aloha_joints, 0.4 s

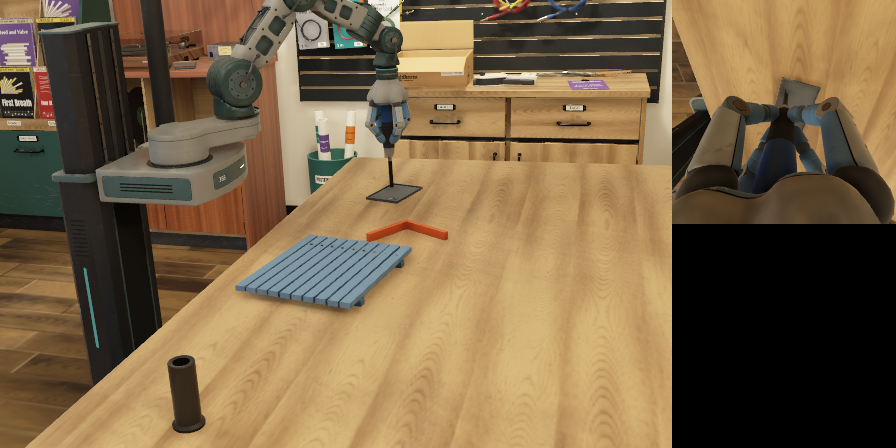R joints -54 10 33 92 1 54 89, 468 427 907, 0 -1 -100, 69 -72 1, 24, tips 0 -22 155, 20 0 155, 0 21 155, -21 0 155. Torso joints 597. Base. Camera 994 -1666 1400, -30 90 -32, 95 30 -5
[-0.938, 0.172, 0.583, 1.612, 0.014, 0.947, 1.557, 0.15, 0.000, -0.022, 0.155, 0.020, 0.000, 0.155, 0.000, 0.021, 0.155, -0.021, 0.000, 0.155, 0.597, 0.000, 0.000, 0.000]

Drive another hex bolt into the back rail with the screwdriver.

[-0.936, 0.172, 0.589, 1.607, -0.003, 0.947, 1.558, 0.06, -0.001, -0.002, 0.144, -0.008, 0.001, 0.137, -0.005, -0.011, 0.134, 0.012, 0.001, 0.133, 0.596, 0.000, 0.000, 0.000]
